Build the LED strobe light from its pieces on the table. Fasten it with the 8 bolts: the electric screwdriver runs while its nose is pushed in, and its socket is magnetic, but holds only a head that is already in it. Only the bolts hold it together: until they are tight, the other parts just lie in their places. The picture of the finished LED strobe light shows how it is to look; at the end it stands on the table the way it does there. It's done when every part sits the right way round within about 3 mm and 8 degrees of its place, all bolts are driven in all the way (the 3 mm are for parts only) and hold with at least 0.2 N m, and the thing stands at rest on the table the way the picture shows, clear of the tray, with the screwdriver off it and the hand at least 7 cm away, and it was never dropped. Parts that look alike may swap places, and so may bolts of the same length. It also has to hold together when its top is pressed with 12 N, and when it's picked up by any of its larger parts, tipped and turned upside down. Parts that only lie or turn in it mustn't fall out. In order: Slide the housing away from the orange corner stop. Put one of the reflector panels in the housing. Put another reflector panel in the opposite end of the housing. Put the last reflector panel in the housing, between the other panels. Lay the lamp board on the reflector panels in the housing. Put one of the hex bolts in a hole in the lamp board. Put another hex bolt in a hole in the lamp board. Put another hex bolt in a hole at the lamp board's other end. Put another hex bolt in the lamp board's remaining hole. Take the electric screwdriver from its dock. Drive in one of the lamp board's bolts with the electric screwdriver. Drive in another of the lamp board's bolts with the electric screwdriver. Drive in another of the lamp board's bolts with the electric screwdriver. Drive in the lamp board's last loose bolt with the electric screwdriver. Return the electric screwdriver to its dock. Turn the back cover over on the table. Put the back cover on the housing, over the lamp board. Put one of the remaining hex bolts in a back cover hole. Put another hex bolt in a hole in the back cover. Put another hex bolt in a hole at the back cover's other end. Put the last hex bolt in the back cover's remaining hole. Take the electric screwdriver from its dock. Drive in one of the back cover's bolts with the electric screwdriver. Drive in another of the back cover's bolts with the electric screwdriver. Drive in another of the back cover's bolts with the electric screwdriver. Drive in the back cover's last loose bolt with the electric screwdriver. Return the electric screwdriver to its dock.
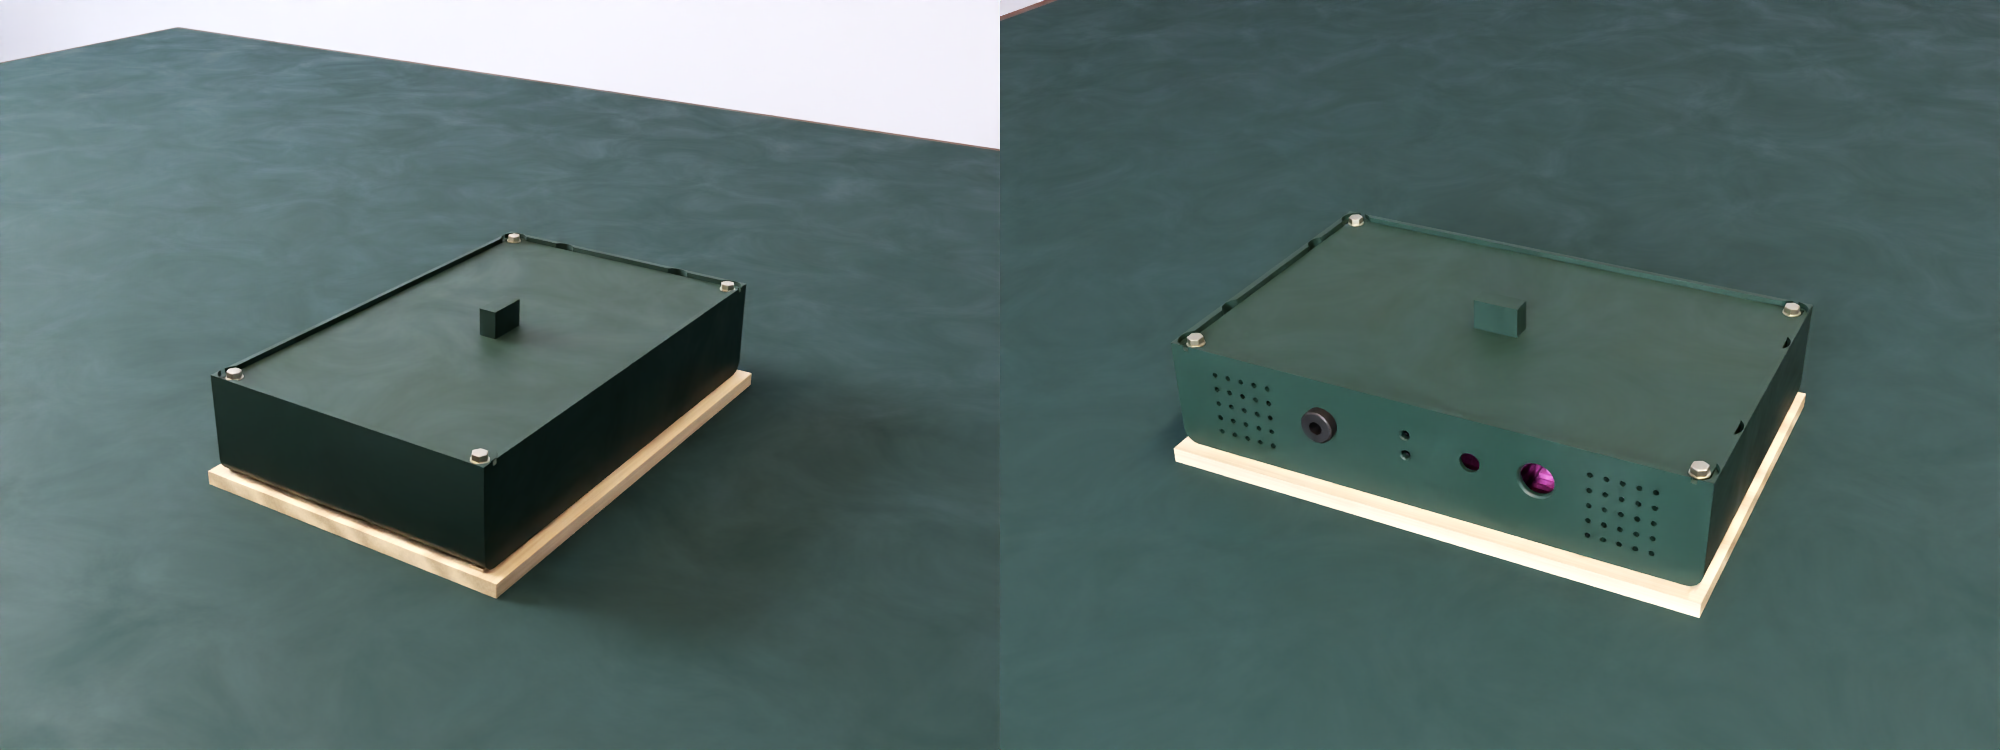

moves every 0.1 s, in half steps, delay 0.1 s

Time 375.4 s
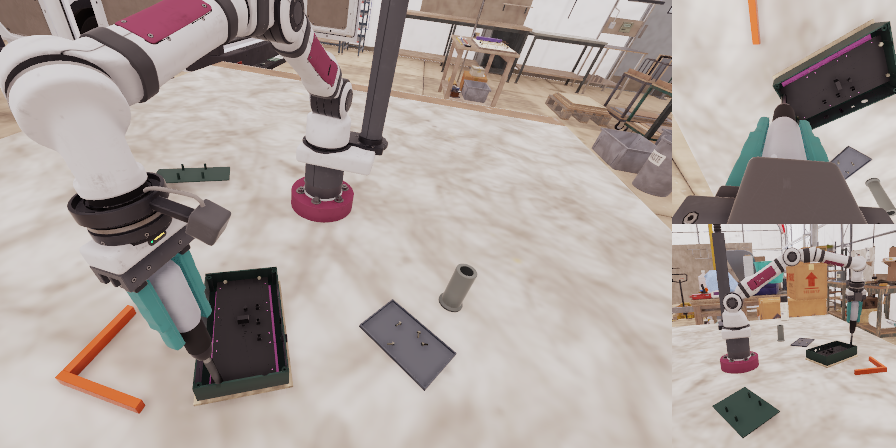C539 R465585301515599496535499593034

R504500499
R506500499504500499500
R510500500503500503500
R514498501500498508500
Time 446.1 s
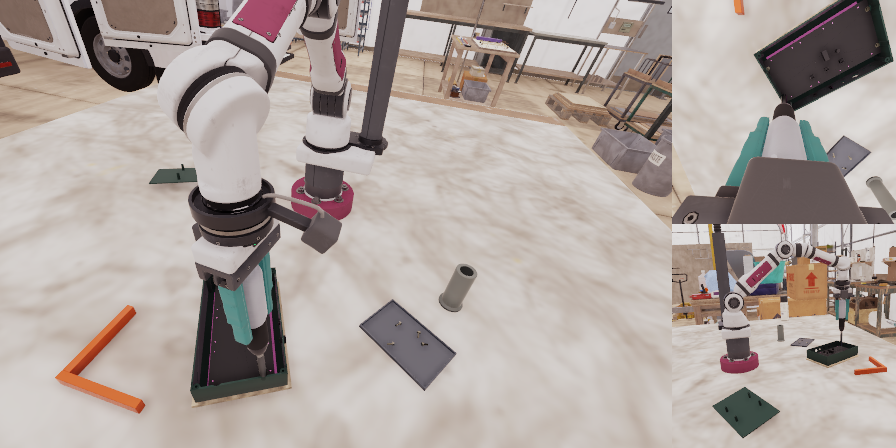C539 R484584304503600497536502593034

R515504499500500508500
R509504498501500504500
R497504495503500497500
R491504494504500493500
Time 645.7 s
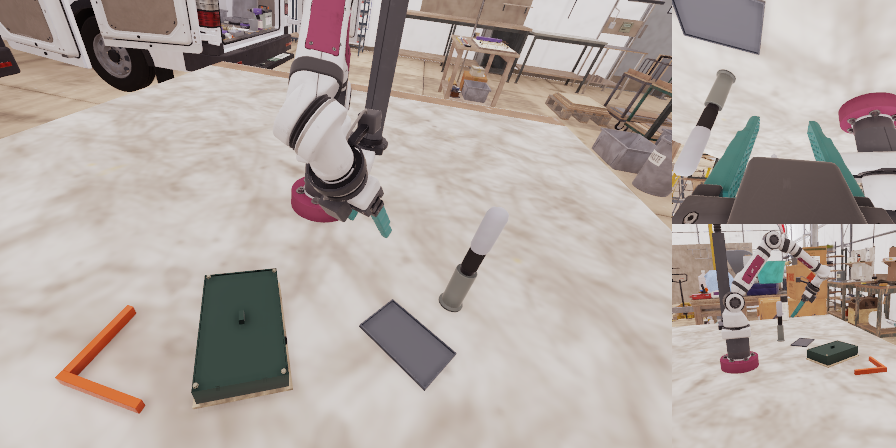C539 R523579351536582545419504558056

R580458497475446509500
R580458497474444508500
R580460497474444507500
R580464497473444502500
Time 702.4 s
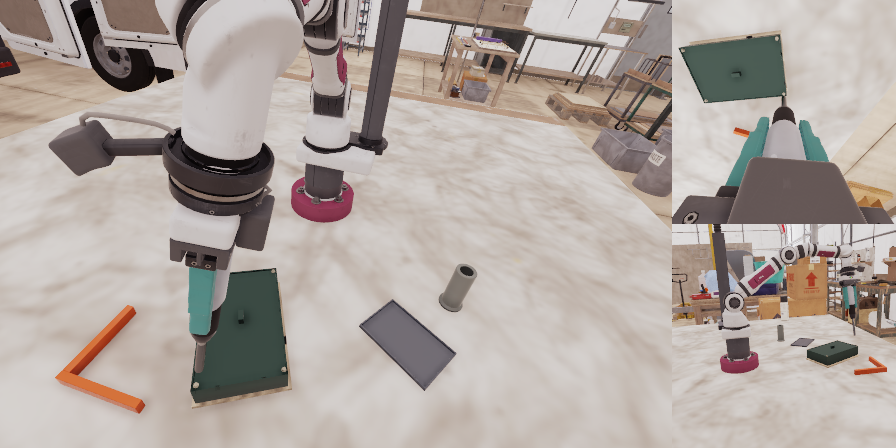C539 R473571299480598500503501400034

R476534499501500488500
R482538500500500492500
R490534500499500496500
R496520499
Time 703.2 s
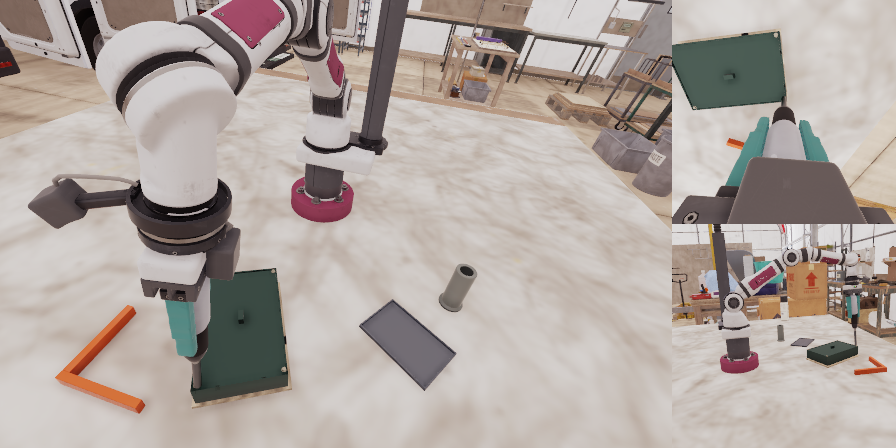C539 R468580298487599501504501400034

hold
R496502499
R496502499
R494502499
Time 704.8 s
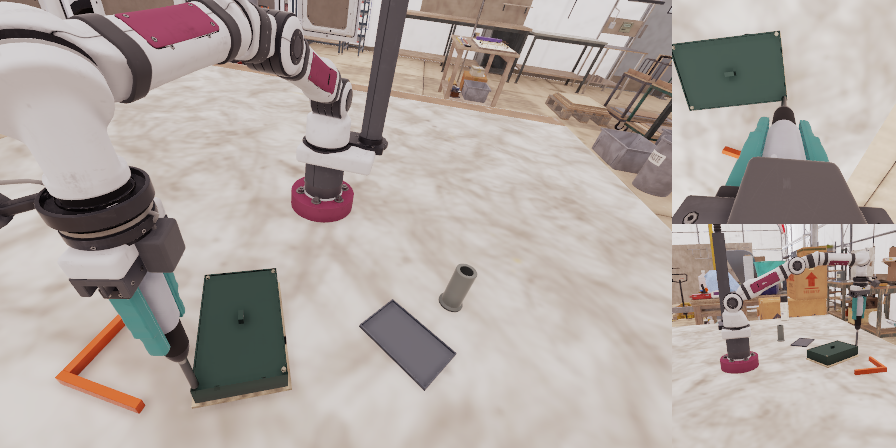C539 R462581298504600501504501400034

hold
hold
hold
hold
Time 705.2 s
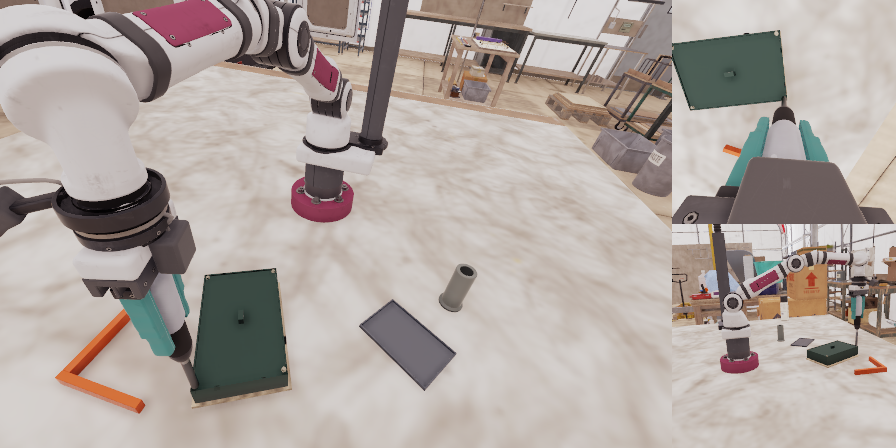C539 R463581298502600501503501400034

hold
hold
hold
R500504500
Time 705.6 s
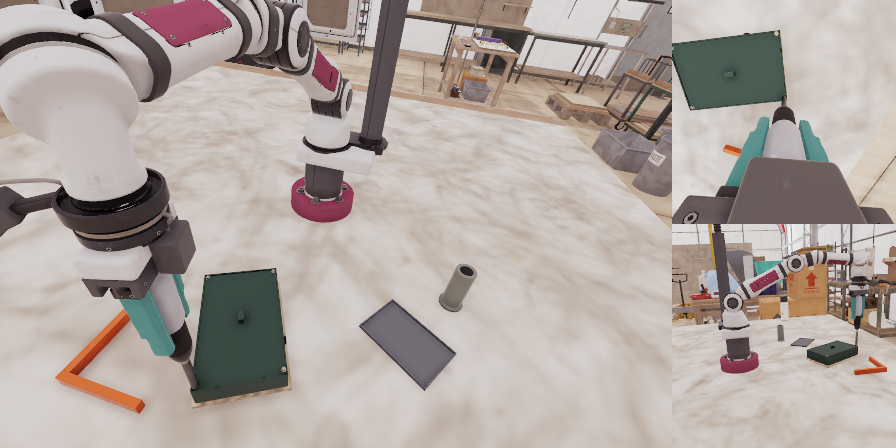C539 R463581298502600501503501400034

R502508500
R500508500
R500508500
R500508500500500500500
R500508500
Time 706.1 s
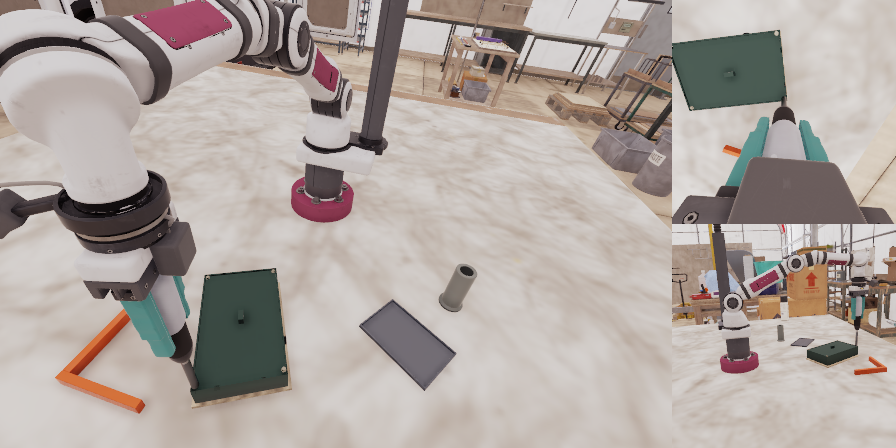C539 R463581298502600501503501400034

hold
hold
hold
hold
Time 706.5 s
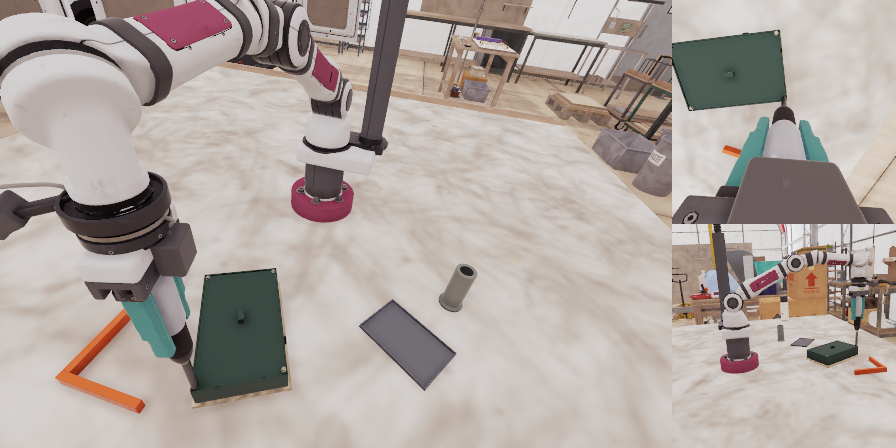C539 R463581298502600501504501400034

hold
R500506500
R500508502
hold
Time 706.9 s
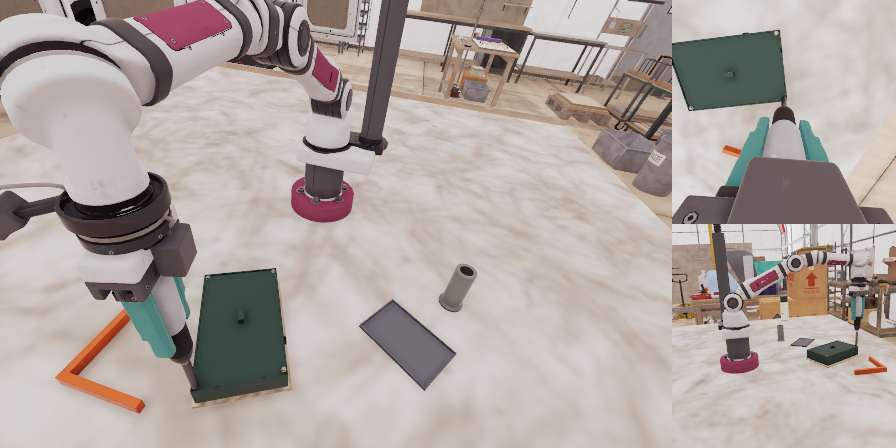C539 R463582298502600501504501400034

hold
R500508502
R502508502
R502508502
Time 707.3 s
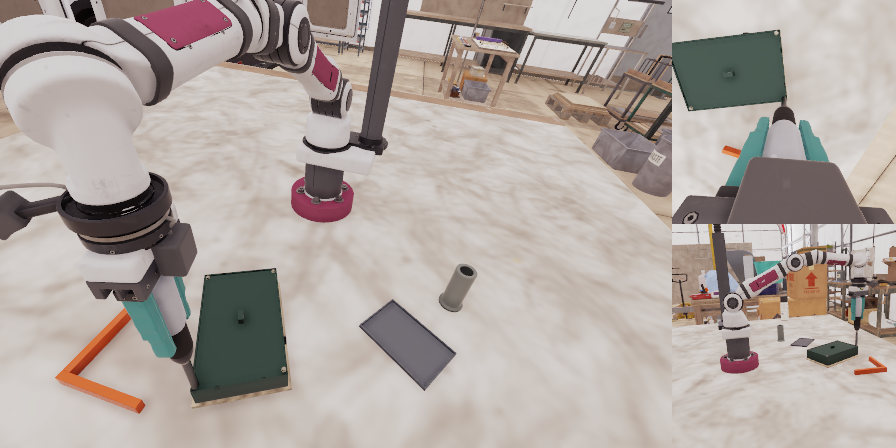C539 R463582298502600500504500400034

R501508504
hold
hold
R501508504
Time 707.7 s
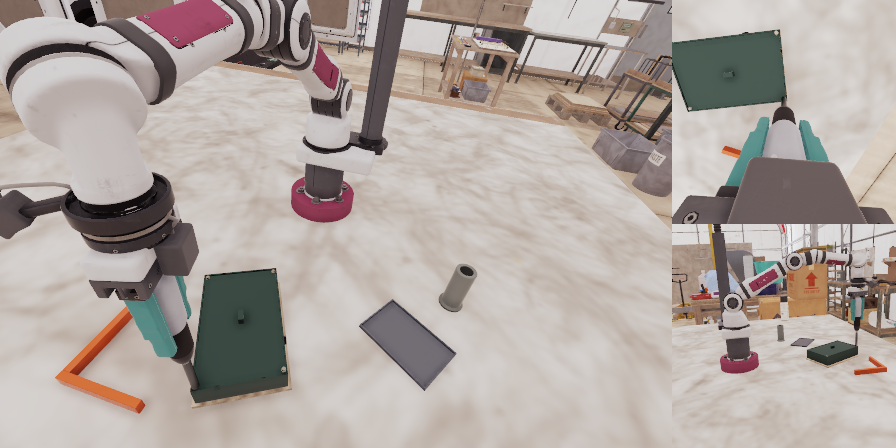C539 R463582299501600500504500400034

hold
hold
R502510502
hold
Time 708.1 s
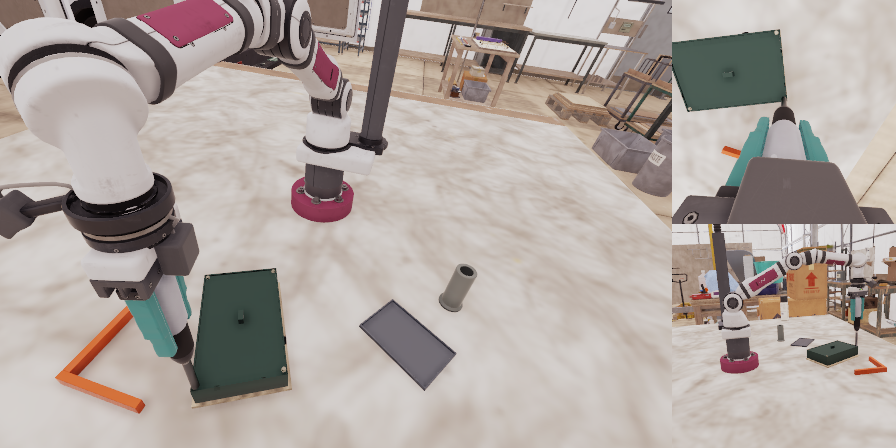C539 R463582299501600500504499400034

hold
hold
hold
hold
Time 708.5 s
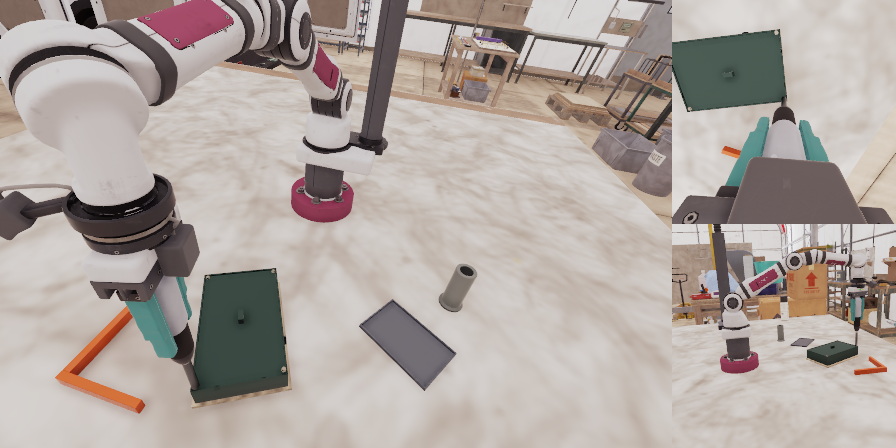C539 R463582299501600500504500400034

hold
hold
hold
hold
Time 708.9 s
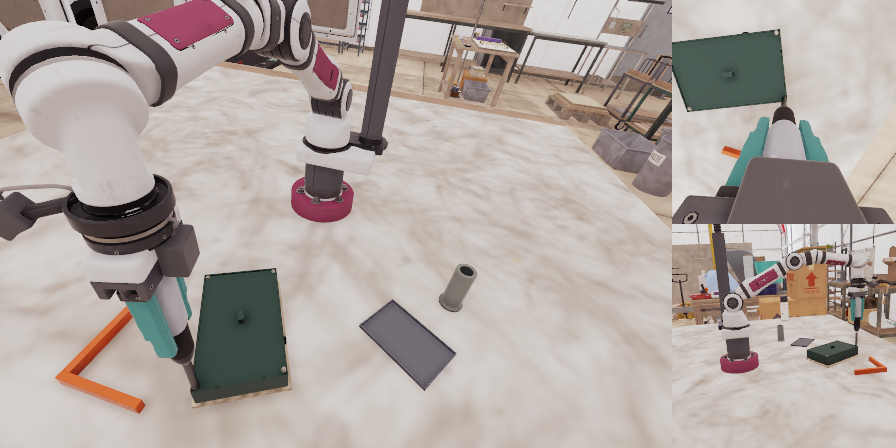C539 R463582299501600500504500400034

hold
hold
hold
hold
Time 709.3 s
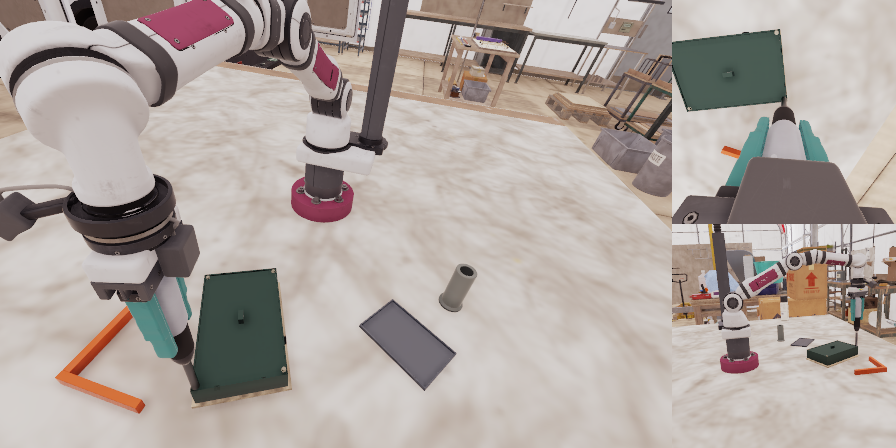C539 R463582299501600500504500400034

hold
hold
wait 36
R502504502
R500498498
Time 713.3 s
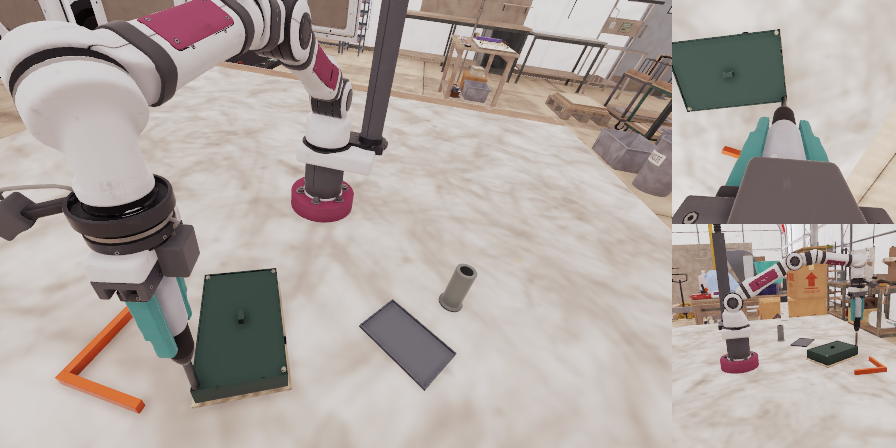C539 R463582299501600500504500400034

R499494496
R500496500
R502496502
R505496503499500504500
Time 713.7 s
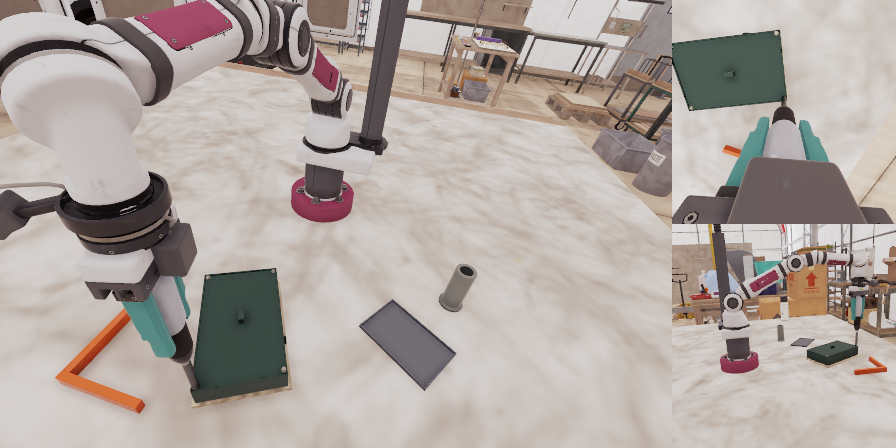C539 R463581298501600501504501400034

R512496503501500506500
R520498502502498511500
R526498502503498515500
R530498503502500519500
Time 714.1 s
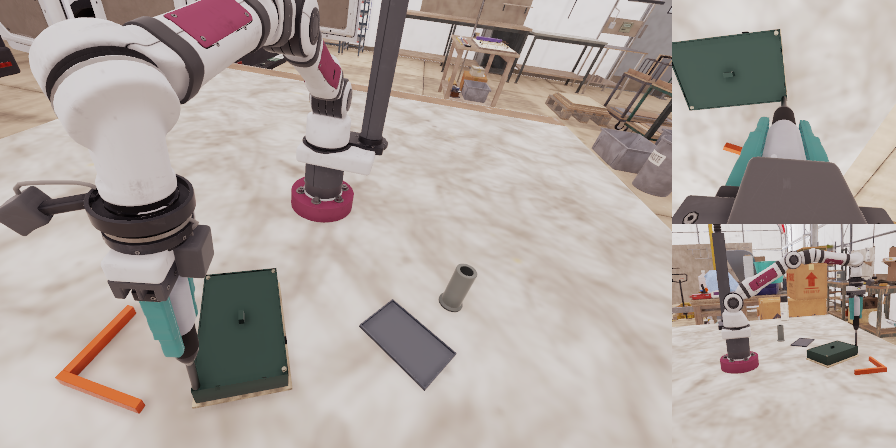C539 R466581298494600500504501400034

R530500503502500521500
R530502503501500523500
R530506503501500523500
R528506502499500522500
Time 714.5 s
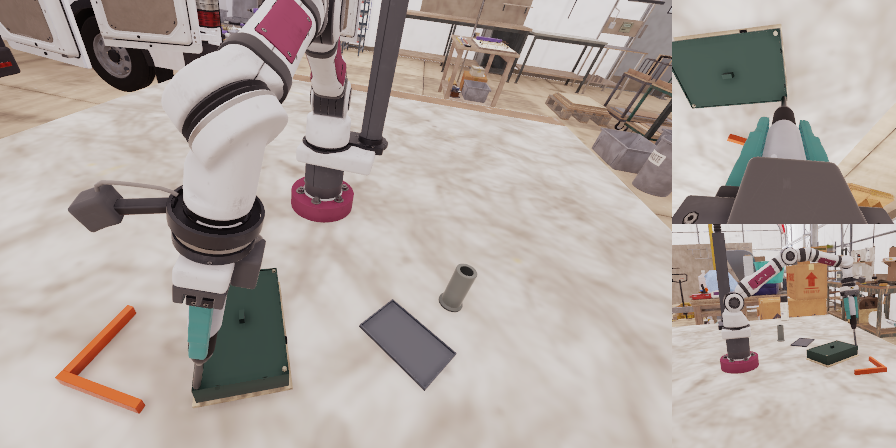C539 R471582299476597500504501400034

R524506501500500520500
R520504500500500518500
R516504500501500515500
R511500498499502512500
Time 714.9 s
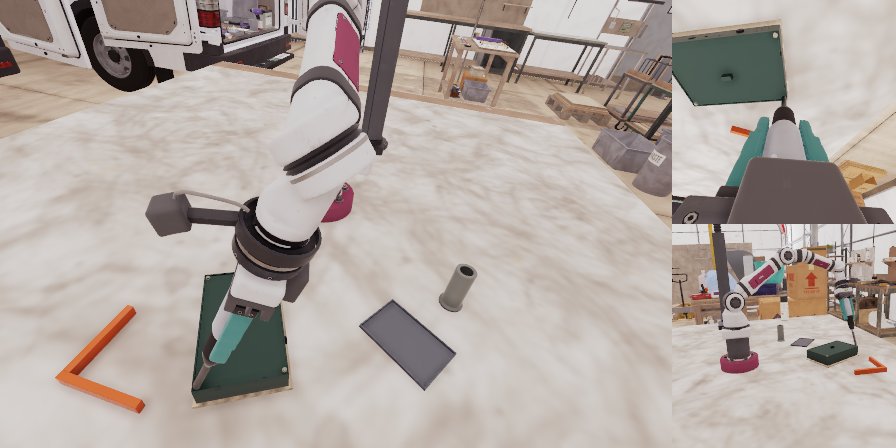C539 R476584299462592499504501400034

R507496497498502508500
R504490499
R504486499
R502478498500500498500
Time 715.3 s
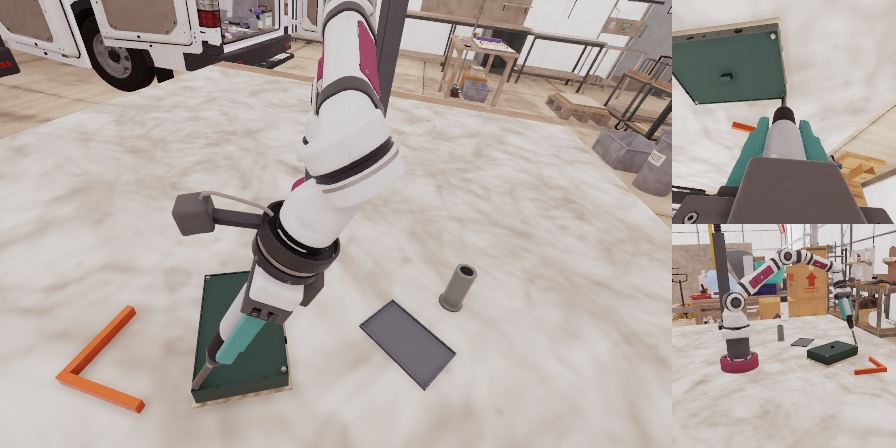C539 R478583298458591499503501400034

R502472498501500496500
R502466502501500496500
R499466504501500496500
R500478502
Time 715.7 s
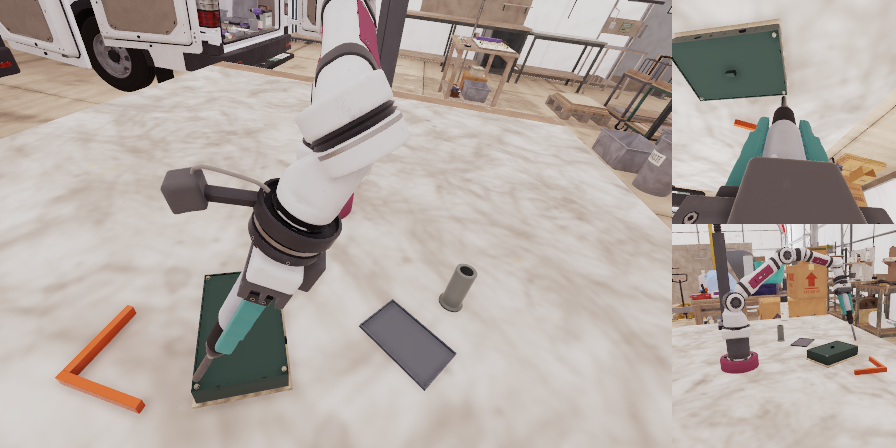C539 R478576299460592500503501400034

hold
hold
hold
hold
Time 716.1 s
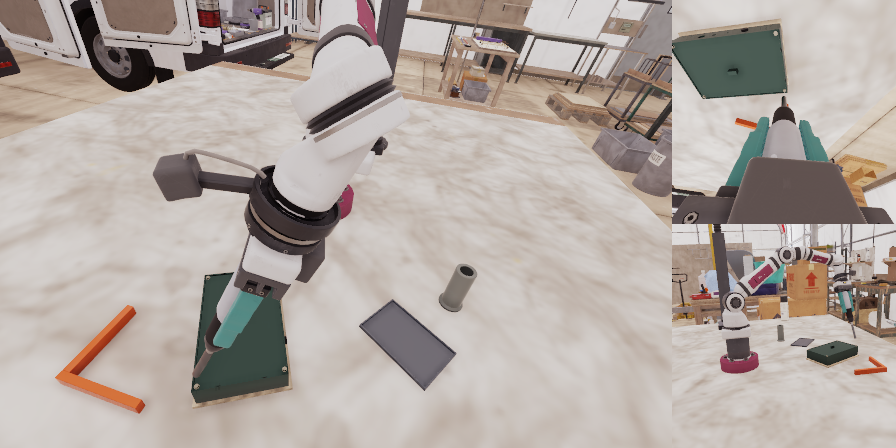C539 R478575299461592500503501400034

hold
hold
hold
hold
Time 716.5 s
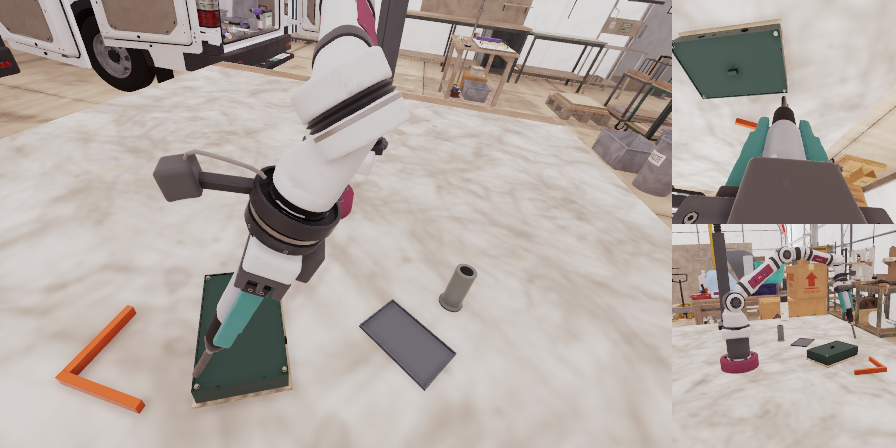C539 R478575299461592500503501400034

hold
R504494501
R517486506498500498500
R537478510499498494500
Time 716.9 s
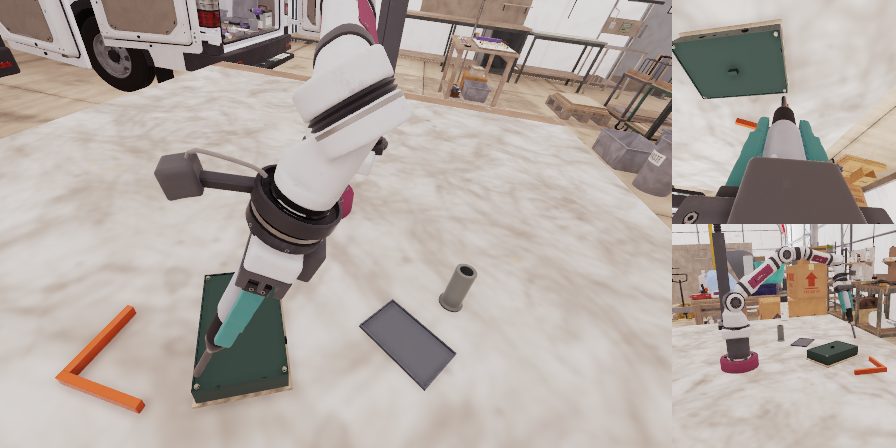C539 R478575299461592500503501400034

R562472516501498486500
R580472520502500482500
R589480524500500480500
R581490524500502482500
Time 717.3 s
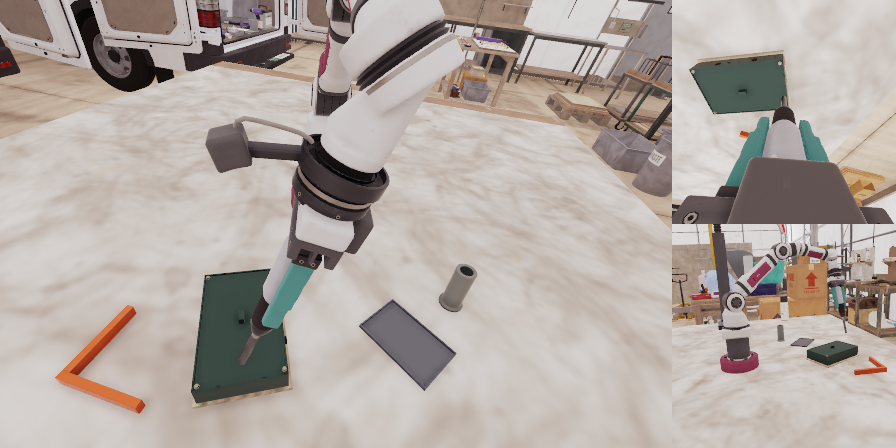C539 R492570302470595499504501400034

R558496517501502486500
R533500509502502490500
R516500503
hold
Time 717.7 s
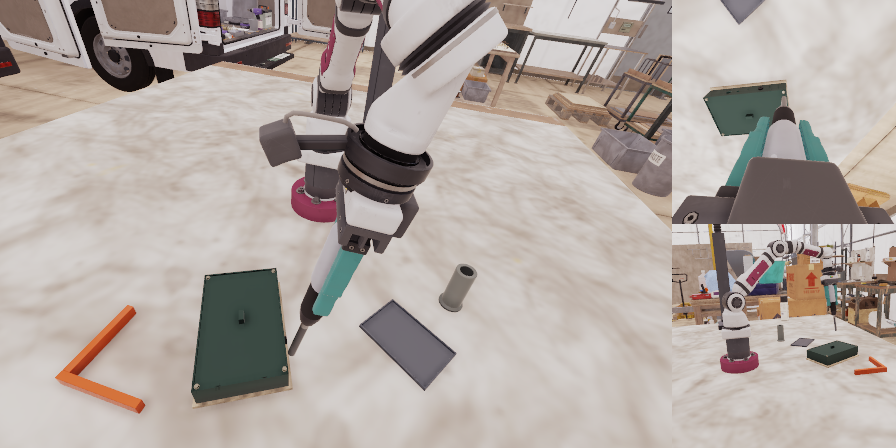C539 R502569305479598500503501400034

hold
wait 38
R494504501500500498500
R485514503501500494500
R479526502500500490500
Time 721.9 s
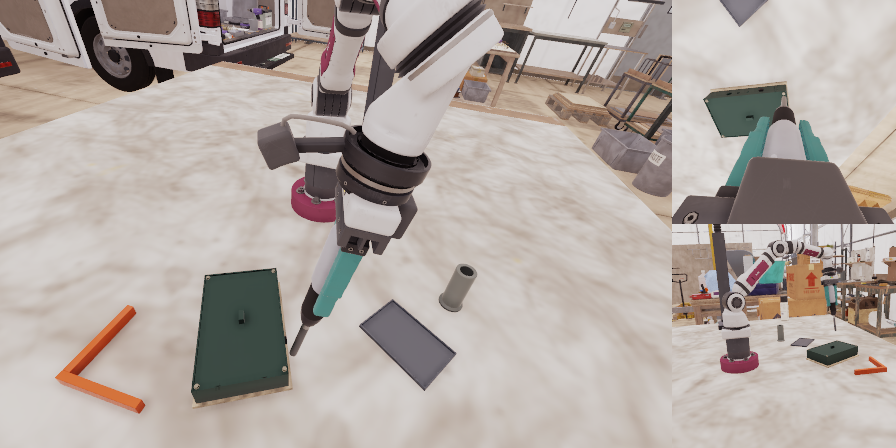C539 R501571305481598501503501400034

R477534501501500488500
R482536500500500490500
R490532500
R496522499
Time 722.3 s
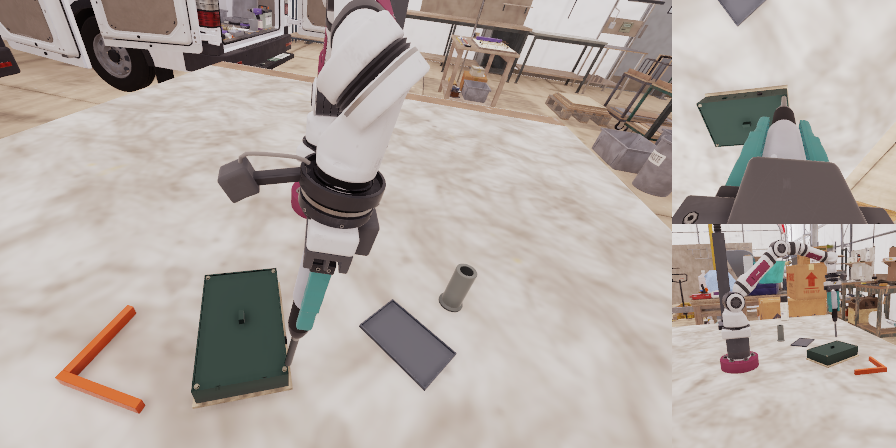C539 R498577305487599501503501400034

R498512498
R498506500
R498502500498500500500
R498502502
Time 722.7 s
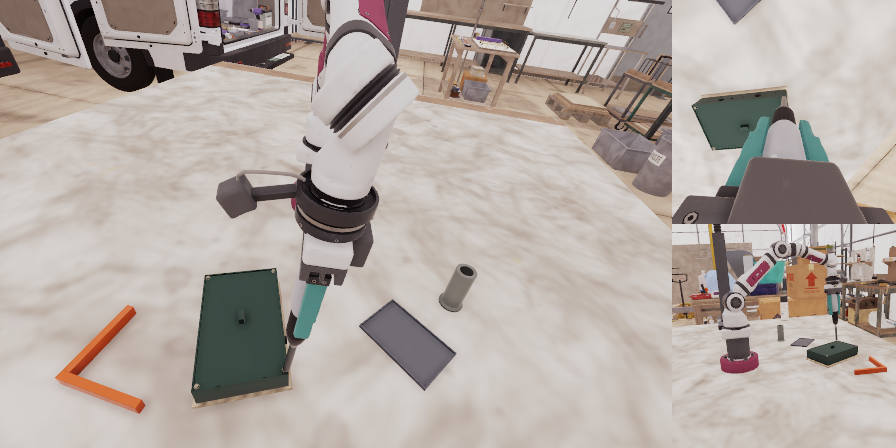C539 R497580305487599501503501400034

R496502501
R494502501
hold
R496502499
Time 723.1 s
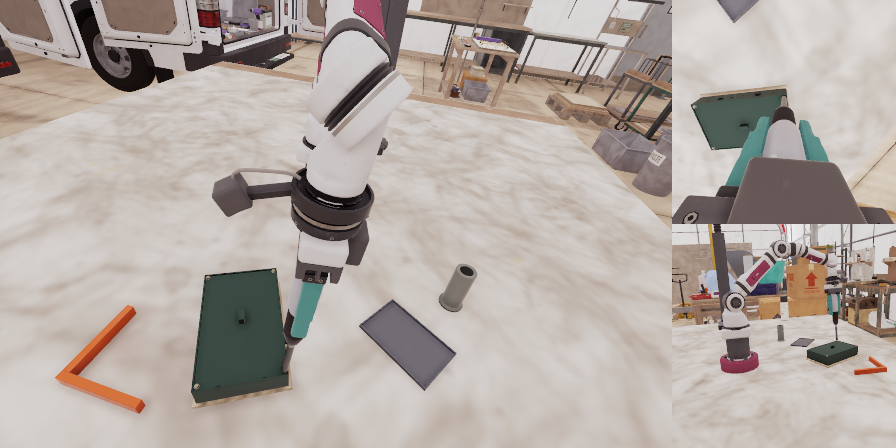C539 R496580305487599501503501400034

R497500497
R492500498500500498500
R486500497499500494500
R484500498500500492500
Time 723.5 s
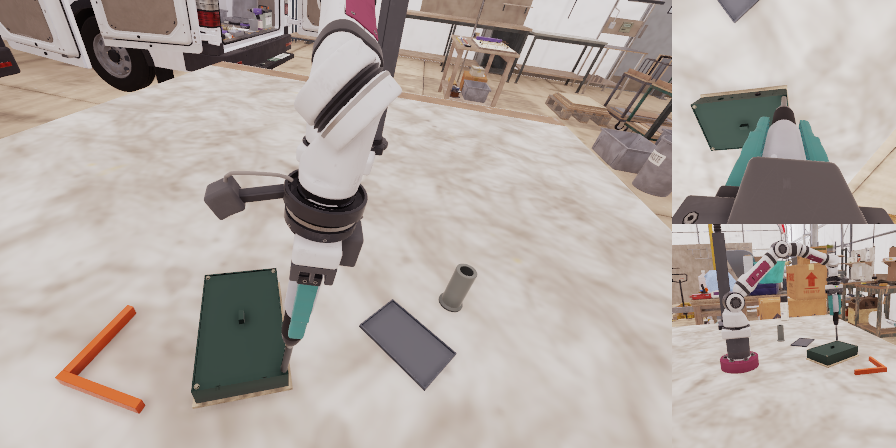C539 R495581305491600501503501400034

R482498498500500492500
R482498498498500491500
R482498500498500489500
R485498501500500492500
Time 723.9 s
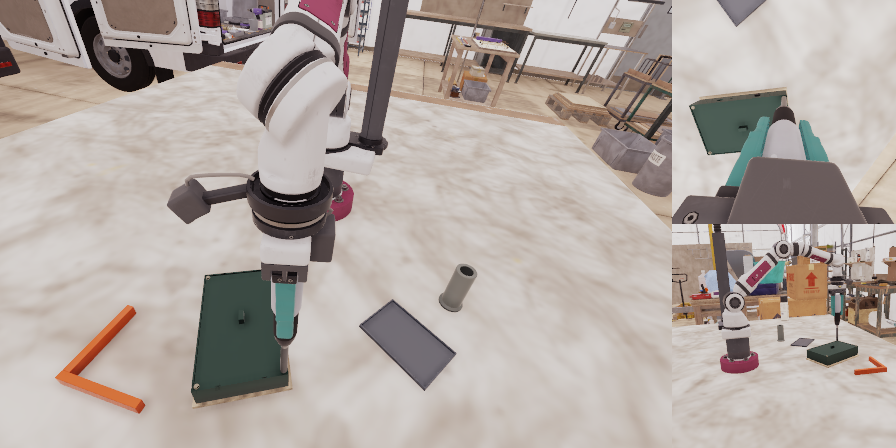C539 R492580305500600501503501400034

R490500500500500492500
R496500499
R508498500499498504500
R513500499500498508500
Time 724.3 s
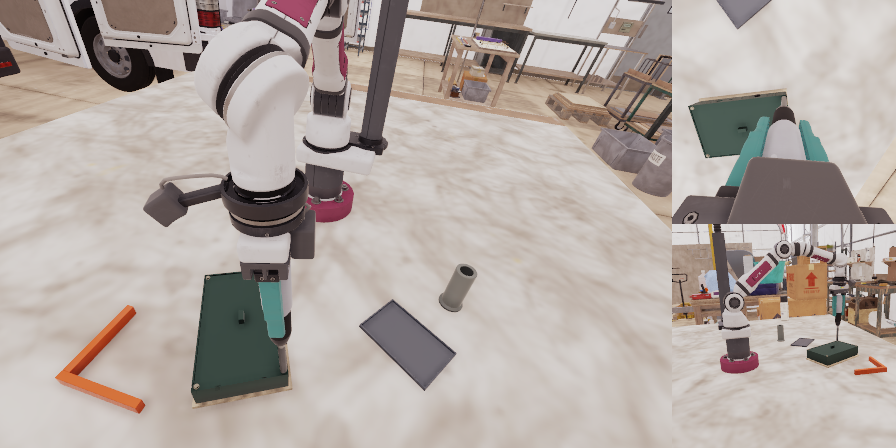C539 R490580305505600501503501400034

hold
R502502498
R500502500
hold
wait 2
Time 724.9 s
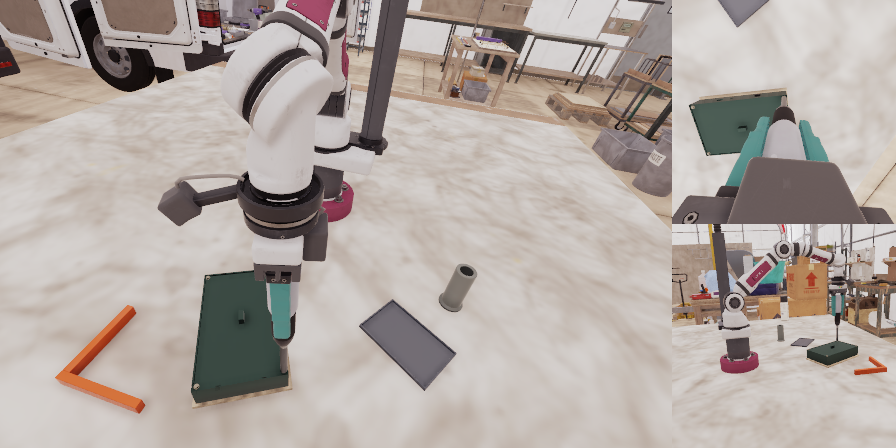C539 R492580305501600501504501400034

hold
R500504500
R500506500
R500508500
R500508500
R500508498
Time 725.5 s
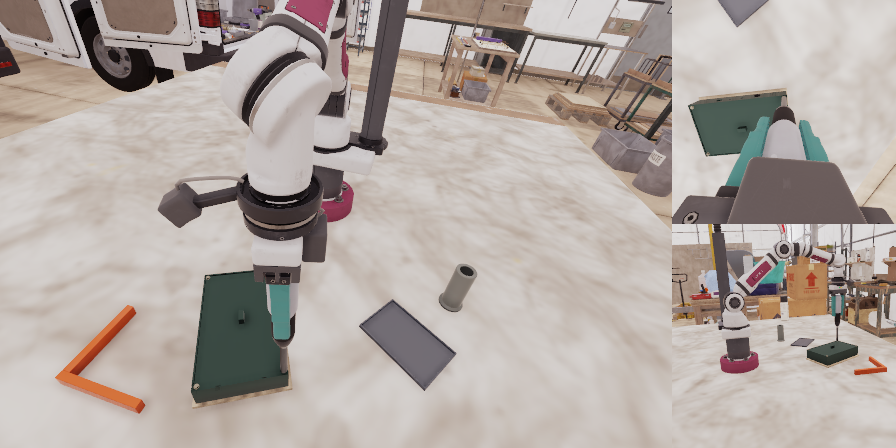C539 R492581305501600501504501400034

hold
hold
R500506502
R500508502
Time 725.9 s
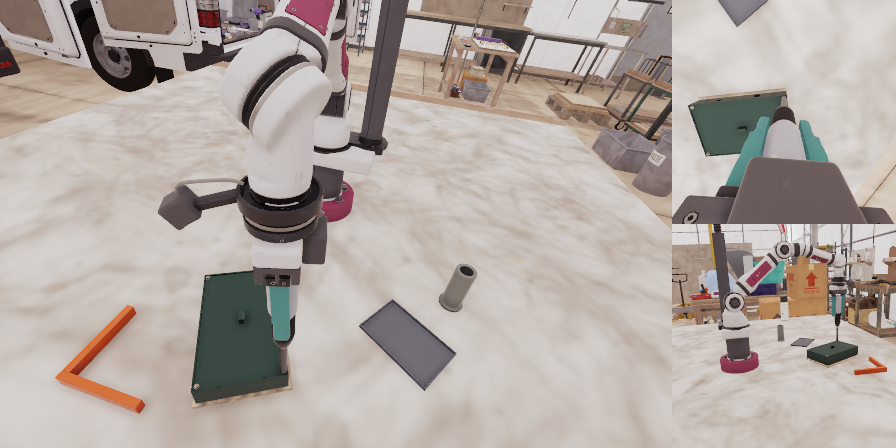C539 R492581305501600501504501400034

hold
hold
R502506500
hold
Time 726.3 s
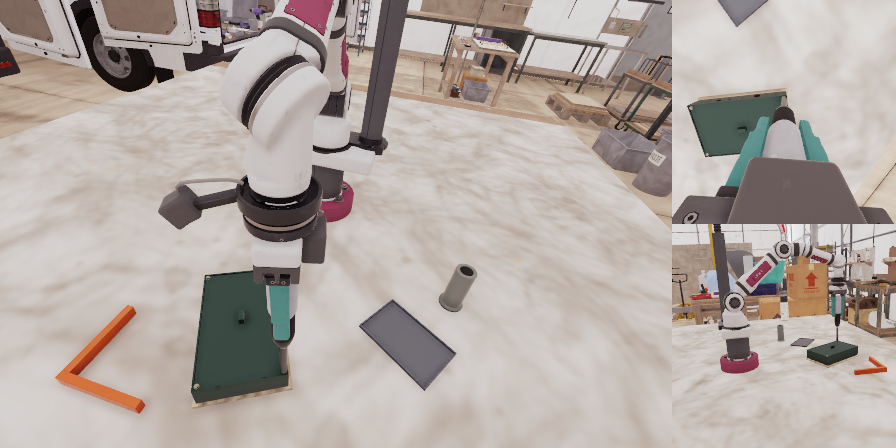C539 R492582305501600501504501400034

R500508500
hold
R498508502
hold
